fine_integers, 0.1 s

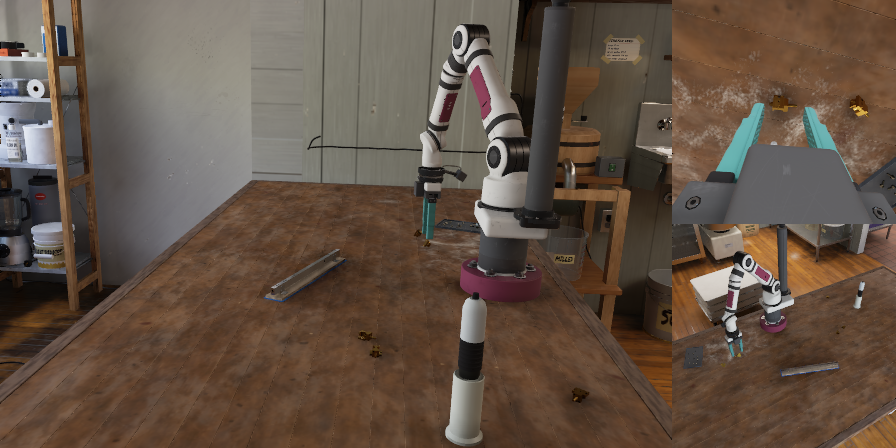R 143 -301 39, 0 0 -100, 15 -99 0, 44. Camera 251 1308 470, 8 -96 -25, -100 -9 2
14259,-30117,3943,-31314,-2309,58,4400

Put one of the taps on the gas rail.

14241,-30124,3940,-31269,-2274,58,4400
